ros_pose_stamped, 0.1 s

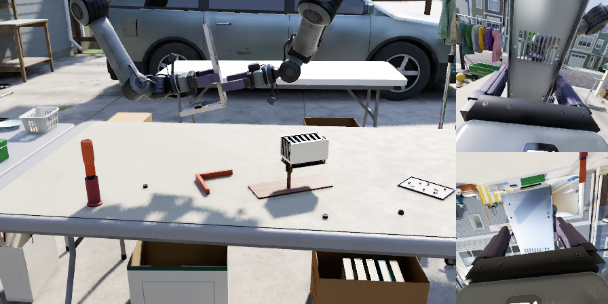R 368 130 320, -46 86 -21, -88 -47 -2, 94. L 349 165 348, 56 -80 21, -82 -57 0, 91. Base. Camera -823 -770 642, 74 57 -36, 60 -80 -2
right_pose: {position: {x: 0.3685, y: 0.1299, z: 0.3201}, orientation: {x: -0.671, y: 0.394, z: 0.535, w: 0.328}}
right_gripper: {position: 0.0940}
left_pose: {position: {x: 0.3492, y: 0.1650, z: 0.3477}, orientation: {x: 0.558, y: -0.288, z: 0.690, w: 0.361}}
left_gripper: {position: 0.0914}
base: {forward: 0.0000, left: 0.0000, turn_left: 0.000}

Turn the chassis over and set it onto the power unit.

right_pose: {position: {x: 0.3654, y: 0.1348, z: 0.3201}, orientation: {x: -0.671, y: 0.394, z: 0.535, w: 0.329}}
left_pose: {position: {x: 0.3496, y: 0.1650, z: 0.3487}, orientation: {x: 0.558, y: -0.288, z: 0.690, w: 0.361}}
left_gripper: {position: 0.0814}
base: {forward: 0.0000, left: 0.0001, turn_left: 0.000}
